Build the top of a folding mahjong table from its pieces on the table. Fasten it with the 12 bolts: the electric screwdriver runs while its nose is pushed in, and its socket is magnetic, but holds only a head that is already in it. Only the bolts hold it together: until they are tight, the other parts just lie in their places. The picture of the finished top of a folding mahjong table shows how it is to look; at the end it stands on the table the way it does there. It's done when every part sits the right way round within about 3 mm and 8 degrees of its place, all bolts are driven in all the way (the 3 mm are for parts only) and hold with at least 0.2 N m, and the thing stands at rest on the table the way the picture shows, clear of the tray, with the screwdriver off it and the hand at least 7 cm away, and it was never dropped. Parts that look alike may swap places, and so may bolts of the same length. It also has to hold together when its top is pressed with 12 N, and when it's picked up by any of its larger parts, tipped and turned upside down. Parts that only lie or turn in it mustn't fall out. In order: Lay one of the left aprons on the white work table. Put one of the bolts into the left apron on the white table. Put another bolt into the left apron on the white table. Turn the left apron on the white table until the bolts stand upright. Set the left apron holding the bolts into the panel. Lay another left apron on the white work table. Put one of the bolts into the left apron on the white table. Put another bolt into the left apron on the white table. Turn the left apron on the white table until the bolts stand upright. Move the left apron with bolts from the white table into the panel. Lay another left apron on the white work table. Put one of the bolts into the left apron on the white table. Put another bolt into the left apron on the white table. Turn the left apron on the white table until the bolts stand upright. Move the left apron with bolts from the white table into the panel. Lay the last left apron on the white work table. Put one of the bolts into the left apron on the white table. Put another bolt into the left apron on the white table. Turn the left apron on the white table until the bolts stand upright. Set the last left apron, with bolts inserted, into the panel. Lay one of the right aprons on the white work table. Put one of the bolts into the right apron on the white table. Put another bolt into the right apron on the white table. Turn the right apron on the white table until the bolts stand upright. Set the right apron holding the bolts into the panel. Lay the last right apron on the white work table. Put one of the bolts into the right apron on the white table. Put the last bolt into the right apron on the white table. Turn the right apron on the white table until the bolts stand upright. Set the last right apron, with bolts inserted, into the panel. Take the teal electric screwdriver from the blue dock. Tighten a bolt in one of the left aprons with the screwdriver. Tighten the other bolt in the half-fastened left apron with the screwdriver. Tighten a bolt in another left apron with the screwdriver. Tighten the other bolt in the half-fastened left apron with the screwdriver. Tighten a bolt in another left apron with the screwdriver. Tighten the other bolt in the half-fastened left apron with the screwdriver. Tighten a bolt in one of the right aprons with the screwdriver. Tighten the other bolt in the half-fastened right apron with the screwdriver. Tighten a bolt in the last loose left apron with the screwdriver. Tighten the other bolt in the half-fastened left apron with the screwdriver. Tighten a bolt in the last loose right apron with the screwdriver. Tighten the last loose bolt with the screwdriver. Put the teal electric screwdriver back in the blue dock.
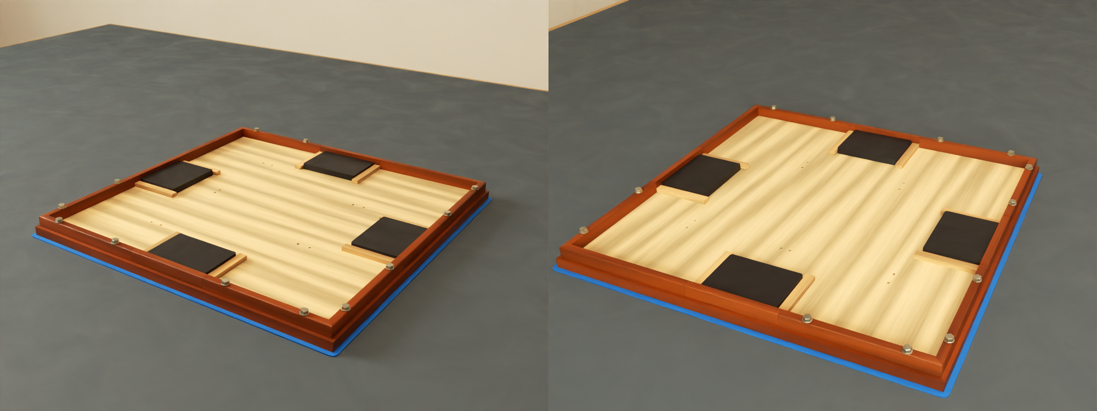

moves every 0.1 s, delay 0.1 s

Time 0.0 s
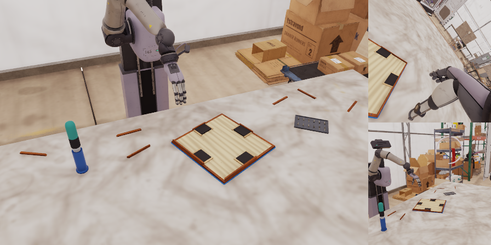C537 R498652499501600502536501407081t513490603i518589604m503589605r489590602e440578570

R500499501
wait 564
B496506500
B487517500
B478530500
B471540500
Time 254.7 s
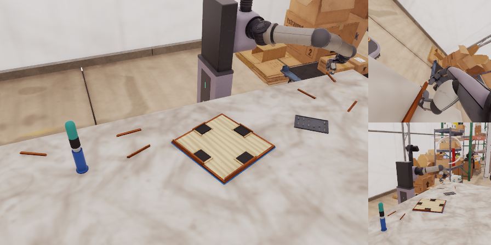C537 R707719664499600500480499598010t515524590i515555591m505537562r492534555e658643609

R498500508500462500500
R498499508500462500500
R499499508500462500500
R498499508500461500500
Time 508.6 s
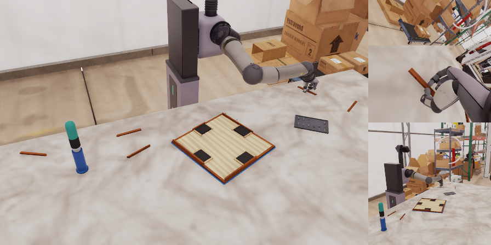C537 R661719611500600502579499561001t514530590i515549591m505538553r491536546e576667564

hold
R500499501
R500496501
R499494501
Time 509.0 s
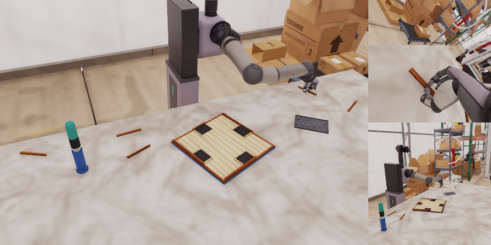C537 R661718611500600502579499561000t515530590i515549591m505538553r491536546e576667564

hold
hold
R500499501
hold
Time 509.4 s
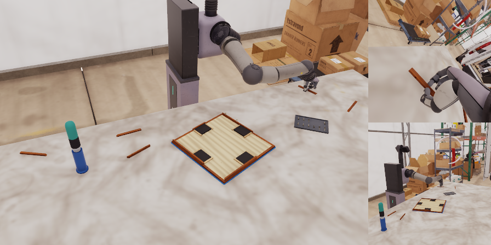C537 R661717611499600502579499561000t515530590i515549591m505538553r491536546e576667564

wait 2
B506500500
B518500500
B532500500
B545500500
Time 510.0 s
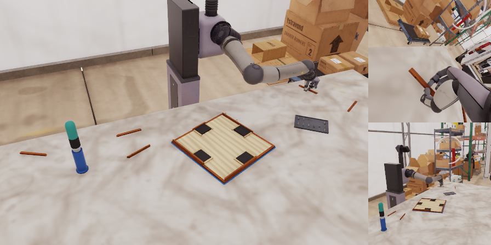C537 R665717612500600502579499561000t515530590i515549591m505538553r491536546e582667567

B555500499
B561500499
B562500499
B560500500
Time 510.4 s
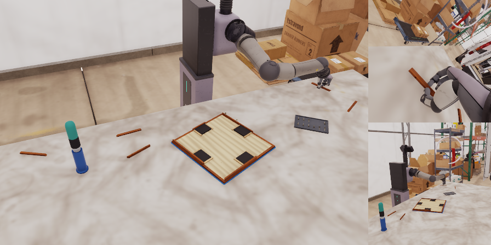C537 R687717621500600502579499561000t515530590i515549591m505538553r491536546e605667575

B553500500
B543500500
B530500500
R497498500500500500500 B515500500
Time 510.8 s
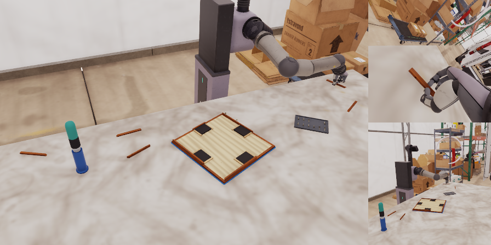C537 R706718628499600502579500561000t515530590i515549591m505538553r491536546e620667581

R497498500
hold
hold
hold
